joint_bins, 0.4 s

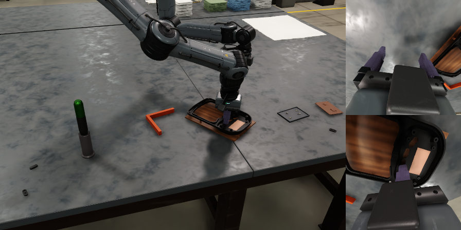R joints 53 5 -84 52 -63 -22 23, 474 -1 38, -3 14 -99, 97 25 0, 0. L joints 0 -2 8 98 -13 -97 5, 427 272 91, -1 0 -100, 0 -100 0, 94. Torso joints 542. Base. Camera 783 -1008 758, -40 72 -56, 87 49 0

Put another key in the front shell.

128 121 124 119 129 124 128 0 128 128 128 128 128 128 128 255 128 128 128 128
